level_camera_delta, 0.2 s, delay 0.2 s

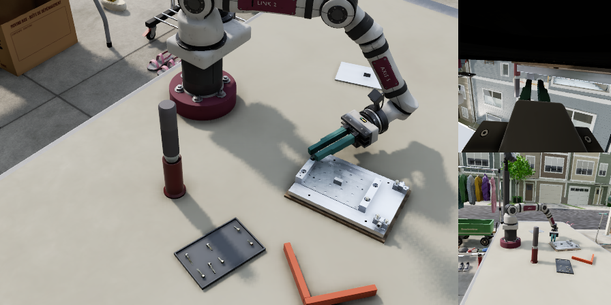R 198 771 813, -85 15 -51, 51 -3 -86, 12. Camera 821, 1 69 72, 100 -1 0

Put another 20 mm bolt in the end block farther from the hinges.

R478469470495516481500
